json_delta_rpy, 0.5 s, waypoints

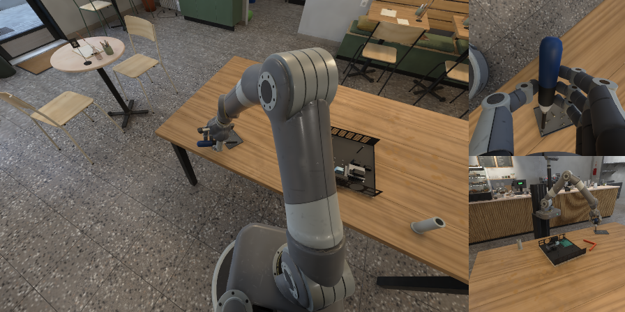R 536 392 77, 6 34 -94, 83 50 23, 25, tips 0 -24 176, 30 25 177, 0 25 177, -30 24 178. Base. Head 12 56. Camera 10 173 787, 55 12 -83, 21 -98 0

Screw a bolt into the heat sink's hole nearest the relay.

{"arm": {"position": {"x": -1.5, "y": 1.6, "z": -14.7}, "rotation": {"roll": -1.6, "pitch": -1.2, "yaw": 0.0}, "grip": 0.07, "thumb": {"thumb_x": 0.0, "thumb_y": 23.3, "thumb_z": -9.3}, "index": {"index_x": 0.0, "index_y": -11.5, "index_z": -3.7}, "middle": {"middle_x": 0.0, "middle_y": -13.2, "middle_z": -4.6}, "ring": {"ring_x": 0.0, "ring_y": -14.0, "ring_z": -4.7}}}
